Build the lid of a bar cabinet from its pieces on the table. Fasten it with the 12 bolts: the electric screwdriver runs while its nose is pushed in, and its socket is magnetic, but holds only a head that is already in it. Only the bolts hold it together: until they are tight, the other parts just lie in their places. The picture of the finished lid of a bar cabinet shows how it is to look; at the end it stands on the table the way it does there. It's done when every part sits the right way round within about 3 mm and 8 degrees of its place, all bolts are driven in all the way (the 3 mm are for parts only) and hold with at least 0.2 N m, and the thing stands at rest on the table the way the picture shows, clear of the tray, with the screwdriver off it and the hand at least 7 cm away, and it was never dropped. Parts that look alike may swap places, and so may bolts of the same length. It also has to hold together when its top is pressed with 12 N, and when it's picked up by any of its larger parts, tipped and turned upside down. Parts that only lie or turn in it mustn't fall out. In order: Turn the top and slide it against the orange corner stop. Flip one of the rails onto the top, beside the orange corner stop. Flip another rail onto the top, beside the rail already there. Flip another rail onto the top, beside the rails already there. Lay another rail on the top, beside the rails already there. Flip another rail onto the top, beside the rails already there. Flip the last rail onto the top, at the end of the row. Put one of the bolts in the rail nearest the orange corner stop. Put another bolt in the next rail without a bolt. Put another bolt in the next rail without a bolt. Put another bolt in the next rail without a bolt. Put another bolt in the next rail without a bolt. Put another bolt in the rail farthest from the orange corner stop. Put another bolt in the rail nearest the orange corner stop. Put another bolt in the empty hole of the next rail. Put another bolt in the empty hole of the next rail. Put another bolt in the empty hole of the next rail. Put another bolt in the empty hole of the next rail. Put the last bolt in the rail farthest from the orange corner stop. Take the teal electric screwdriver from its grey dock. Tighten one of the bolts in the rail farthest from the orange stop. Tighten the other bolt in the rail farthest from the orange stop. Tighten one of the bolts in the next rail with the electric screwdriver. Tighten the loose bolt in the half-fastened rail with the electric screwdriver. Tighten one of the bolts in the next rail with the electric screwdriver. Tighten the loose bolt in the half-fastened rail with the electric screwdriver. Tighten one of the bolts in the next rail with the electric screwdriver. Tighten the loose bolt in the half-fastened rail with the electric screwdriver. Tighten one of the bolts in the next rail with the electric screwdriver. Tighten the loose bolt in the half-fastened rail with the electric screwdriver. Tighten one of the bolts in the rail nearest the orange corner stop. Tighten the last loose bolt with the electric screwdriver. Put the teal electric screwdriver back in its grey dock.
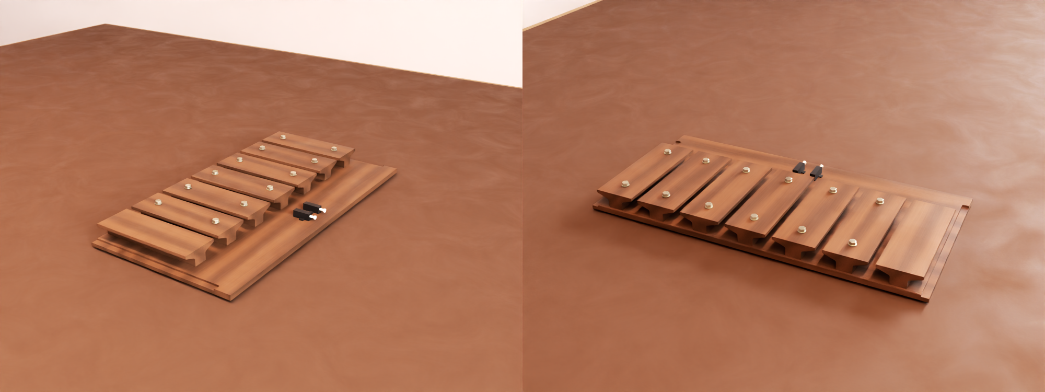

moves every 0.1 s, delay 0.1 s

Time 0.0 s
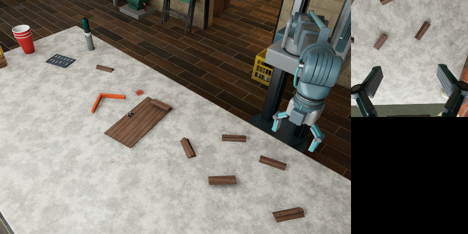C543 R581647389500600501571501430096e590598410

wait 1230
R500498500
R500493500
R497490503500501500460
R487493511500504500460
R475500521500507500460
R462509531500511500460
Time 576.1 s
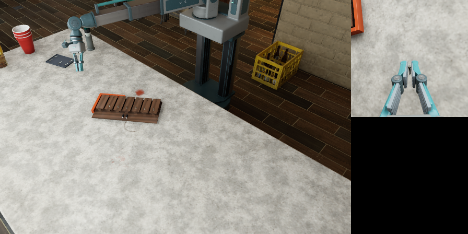C543 R376715578505582443405521521006e395668622

R549495458476494505500
R549495458476494505500
R549497458477495506500
R548499458477495506500
R548501459477496506500
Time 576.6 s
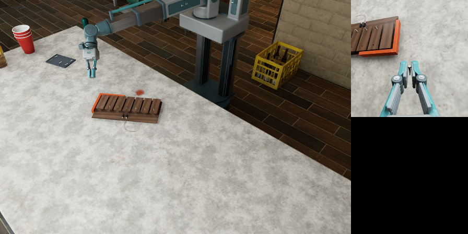C543 R398713559506557418402518505006e418680617

R547502459476496507500
R548503459477497507500
R546505460477497507500
R541508463479498506500
R530513473485499505500
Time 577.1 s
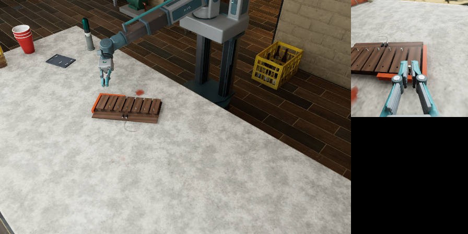C543 R416714543506531405400509496006e432692612

R518516484491499503500
R508512494496500501500
R503507498
hold
R500501500
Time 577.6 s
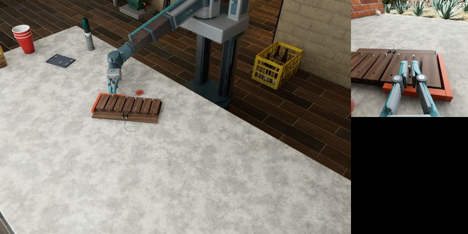C543 R424719536506517402400504494006e439703607

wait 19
R500501500
R501502499501500501500
R501503499
R501503499
R500503500
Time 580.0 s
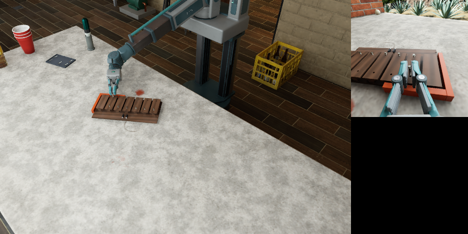C543 R424720536506518402400503494006e439703607

hold
R500502500
R500502500
R500503500
R500504500
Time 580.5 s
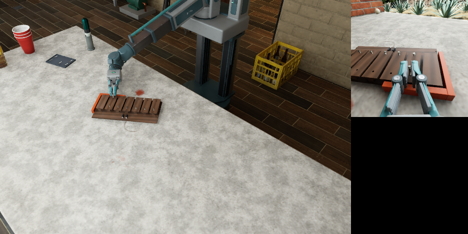C543 R425721536506518402400503494006e439704607

R500505500
R500505500
R500504500
R500504500
hold
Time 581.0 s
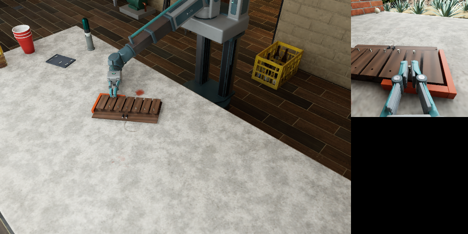C543 R425723536506518402400503494006e439706607

hold
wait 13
R500500500500500500514
R500500500500500500504
hold
hold
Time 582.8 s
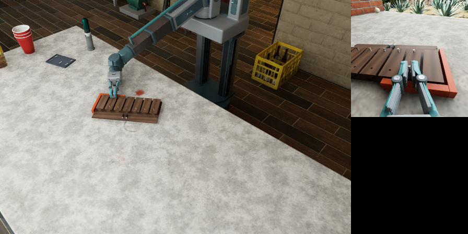C543 R425723536506518402400503494008e439706607

hold
hold
hold
hold
hold
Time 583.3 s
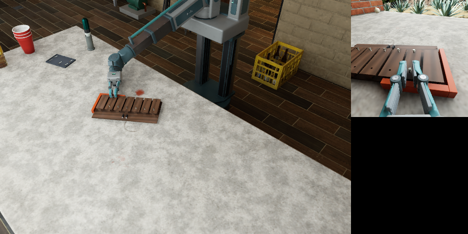C543 R425723536506518402400503494010e439706607

hold
hold
hold
hold
hold
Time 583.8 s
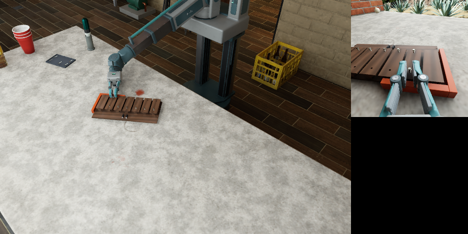C543 R425723536506518402400503494010e439706607

hold
hold
hold
hold
hold
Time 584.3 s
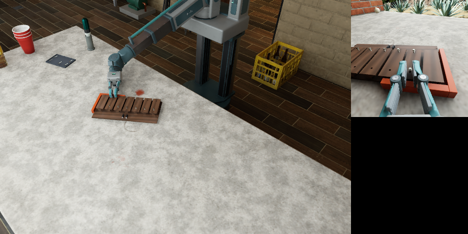C543 R425723536506518402400503494010e439706607

hold
hold
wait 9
R500497500
R500491501
R495486505502500500500
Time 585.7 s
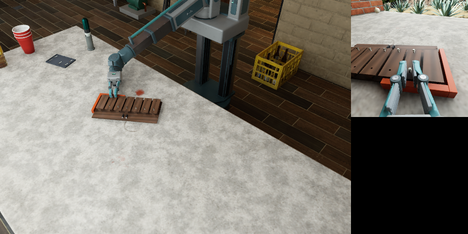C543 R425723536506518402400503494010e439706607

R488482511505500499500
R475483521511500497500
R463486531517501496500
R454489540521502495500
R450492544523503495500
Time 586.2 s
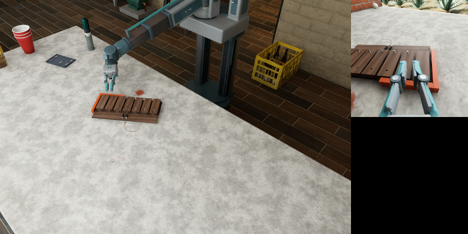C543 R416716543506531405400507495010e430692613

R448494545524503495500
R446497546524503495500
R446499546524503495500
R446499546524504495500
R446500546524505496500
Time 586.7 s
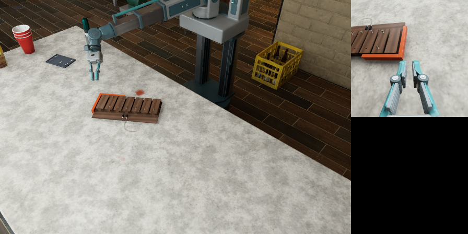C543 R396714561506558418401514502010e414679619

R447502547524505496500
R446503547524505497500
R446504547524505497500
R446504546524505497500
R446504545524505498500
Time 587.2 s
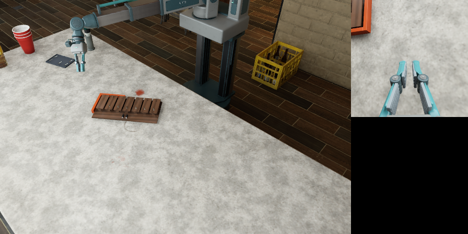C543 R374715580505581442403517515010e393668624

R448505545524506498500
R449505546524506499500
R449506546524506499500
R447508545524506499500
R447511544524506500500
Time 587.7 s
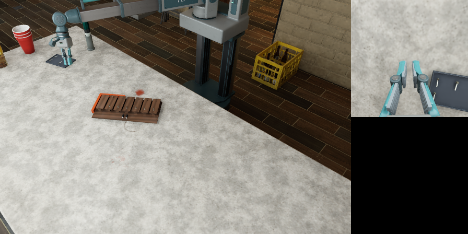C543 R352717600504596473405513528010e372663625

R448513543523506500500
R458515535519505501500
R471518524513503500500
R485516512507501500500
hold
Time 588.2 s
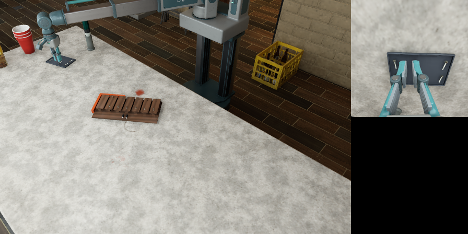C543 R332722616504600501408503538010e353665624

hold
hold
hold
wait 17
R500503500
R501505500
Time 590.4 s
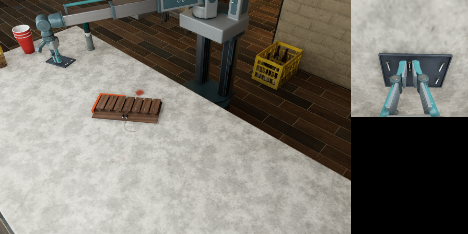C543 R331725617504600504408502538010e352668624

R501507500
R500507500
R500506500
R500506500
R500505501
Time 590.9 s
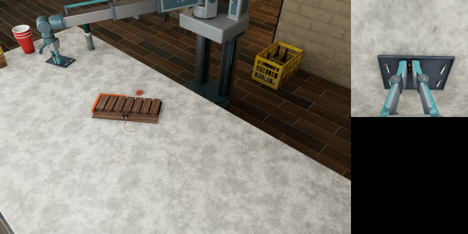C543 R331727617504600504408502538010e352670624

hold
R500502500
hold
R500502499
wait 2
R500500500
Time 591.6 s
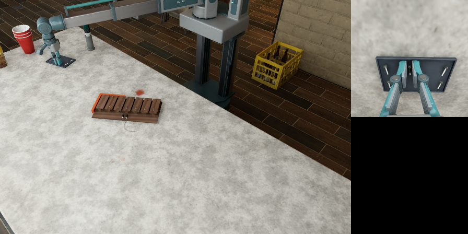C543 R331728617504600504408502538010e352671624

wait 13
R500500500500500500490
hold
hold
hold
hold
hold
hold
hold
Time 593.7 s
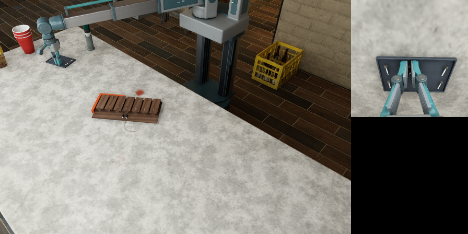C543 R331728617504600504408502538006e352671624

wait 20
R501495499
R503488497
R513483488495499500500
R525481477490497500500
R538483468484495499500
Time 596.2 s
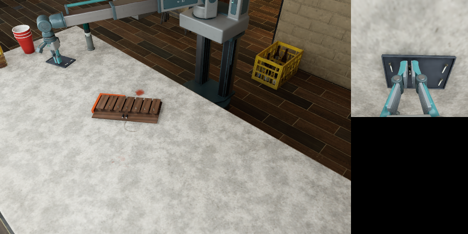C543 R333724615504600501408503538006e353668623

R546485463481494499500
R551488460480494499500
R553490459479494499500
R553492459479494500500
R553493460478493500500
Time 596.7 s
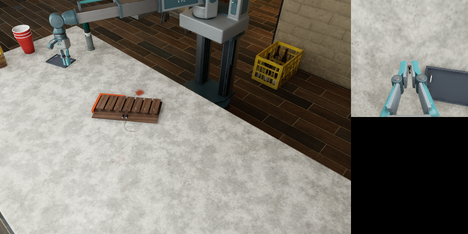C543 R353719599506597475405513528006e370664623

R553494459478493501500
R552494459478494501500
R552493459478494501500
R552493458478494501500
R552494457478494502500
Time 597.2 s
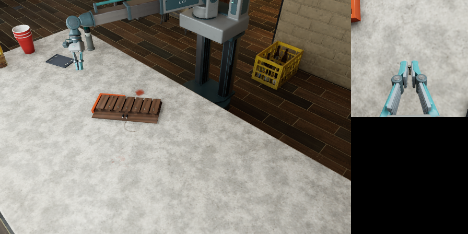C543 R375716582508585447403517514006e391667623

R553496457478495502500
R553497457478495503500
R552497458478496503500
R551497458478496503500
R552498459478496504500
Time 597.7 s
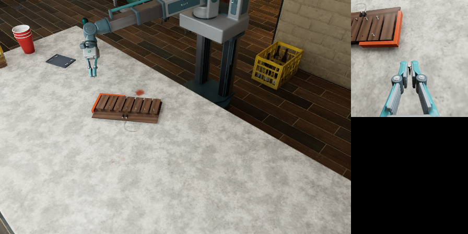C543 R397714564509565424401516501006e411675620

R552499460478496504500
R552500461478497504500
R552501461479497504500
R553501460479498504500
R552505460479498505500
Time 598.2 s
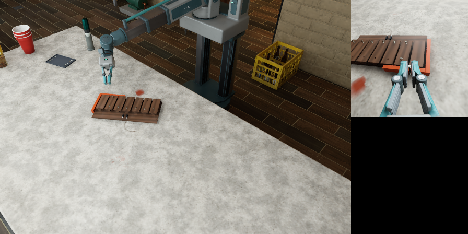C543 R419714548510539408401509493006e431686614

R549508461480498504500
R536513470485499503500
R522516482491499502500
R509513492
hold
